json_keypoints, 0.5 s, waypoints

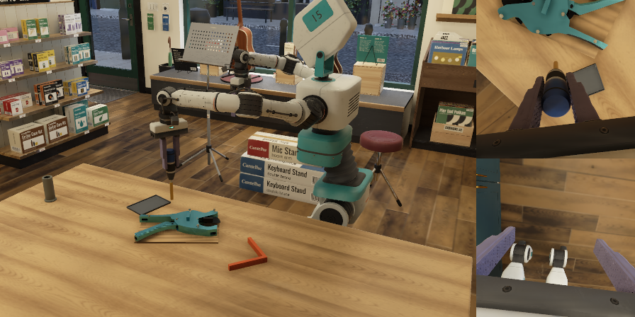R 486 -61 253, 0 0 -100, -1 -100 0, 128. L 459 560 204, 0 0 -100, 50 86 0, 35. Base. Camera -490 1853 868, 42 -82 -37, -89 -46 1
{"right": {"points": [486.5, -61.3, 373.0, 486.7, 12.9, 253.1, 485.7, -135.1, 252.9]}, "left": {"points": [458.5, 560.8, 323.7, 472.5, 584.0, 203.6, 445.0, 536.7, 203.8]}, "base": [0.0, 0.0, 0.000]}

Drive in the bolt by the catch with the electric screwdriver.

{"right": {"points": [485.3, -62.6, 372.8, 485.7, 11.7, 252.9, 484.7, -136.3, 252.6]}, "left": {"points": [459.6, 559.0, 324.8, 470.9, 578.0, 204.8, 448.7, 539.1, 204.9]}, "base": [-79.6, -0.1, 0.008]}
